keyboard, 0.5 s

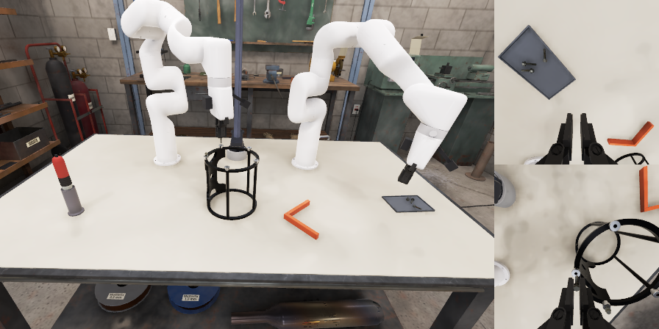R -81 302 825, 1 100 0, 47 0 -88, 7. L 546 413 736, -18 98 0, -54 -10 -84, 10. Camera 559, 1 46 89, 100 -3 0

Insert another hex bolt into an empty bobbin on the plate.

R> x7 L> d86 f40 w3 e4 l9
